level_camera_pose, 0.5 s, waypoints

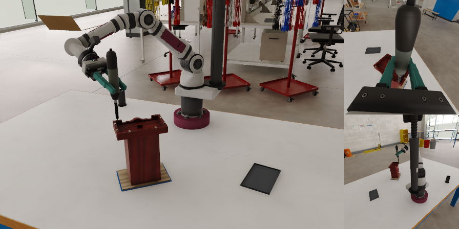R -177 326 933, 66 41 -63, -69 0 -73, 32. Camera 649, -1 41 91, 100 2 0
R456582483566541437431500427032

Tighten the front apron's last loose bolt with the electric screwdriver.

R456583483566541437431500427000
